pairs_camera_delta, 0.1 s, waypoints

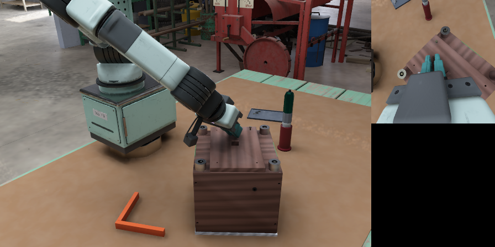R 125 17 887, 49 39 78, 75 26 -60, 11. Camera 634, -4 -89 -45

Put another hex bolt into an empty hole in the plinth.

position x=-1 y=+2 z=-2 rotation rx=+5.7 ry=+2.1 rz=-4.7
